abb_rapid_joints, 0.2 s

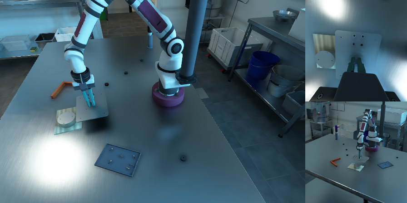R joints -8 35 110 -11 42 82, 380 55 67, 0 0 -100, -99 -11 0, 8. Camera 218 646 588, -15 -72 -68, -98 20 0
MoveAbsJ [-8.2,34.5,109.6,-10.8,41.5,81.5], vmax, fine, tool0;
g_MoveTo 7.7;

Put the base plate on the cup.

MoveAbsJ [-8.2,36.6,104.9,-11.6,44.6,80.5], vmax, fine, tool0;
g_MoveTo 0.0;
